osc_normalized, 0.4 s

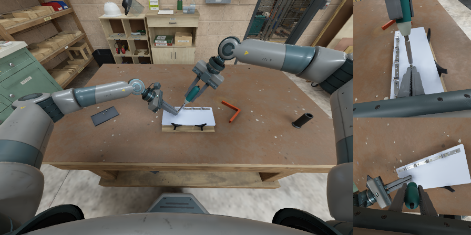R 601 -59 181, 0 47 -89, -50 -77 -40, 32. L 602 17 61, 1 -71 -70, -100 -1 0, 3. Base. Camera 132 2 581, 64 1 -77, 2 -100 0

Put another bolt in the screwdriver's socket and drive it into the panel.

[0.008, 0.021, -0.038, 0.000, 0.000, 0.000, 0.99, 0.000, 0.000, 0.000, 0.000, 0.000, 0.000, 1.00, 0.000, 0.000, 0.000]
